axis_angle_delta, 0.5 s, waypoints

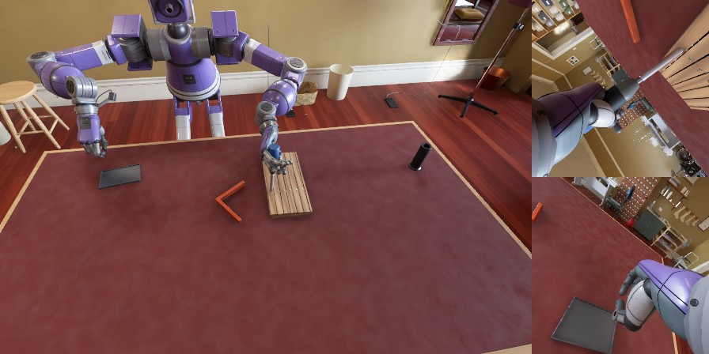R 509 -279 142, 0 0 -100, 100 1 0, 2, tips 18 35 106, 19 60 108, 6 44 74, -10 40 66. L 699 336 187, 77 63 -11, -61 78 15, 0, tips 19 -68 114, 22 -74 125, 5 -42 121, -13 -61 121. Base. Camera 1298 162 789, -67 12 -73, 15 99 2

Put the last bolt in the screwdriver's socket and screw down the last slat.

right position: 0.0 0.0 0.0; gripper: 0.2; thumb: 0.0 0.0 0.0; index: 0.0 0.0 0.0; middle: 0.0 -0.1 -0.1; ring: 0.0 0.0 0.0
left position: 0.0 0.1 -0.6; rotation: 0.89 0.42 -0.16 0.4; thumb: 0.2 -1.9 -1.4; index: -0.1 1.0 -0.2; middle: 0.0 0.5 -0.3
base: 0.0 0.0 0.0
